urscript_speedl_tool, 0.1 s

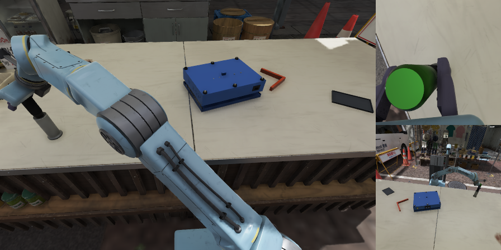R -488 331 446, -67 72 15, 20 -1 98, 48. Base. Camera 498, 0 72 70, 100 0 0

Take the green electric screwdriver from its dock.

speedl(in_tool([0.001, 0.010, 0.002, 0.00, 0.00, 0.00]), a=5)
rq_move(84)
set_base([0.000, 0.000, 0.00])
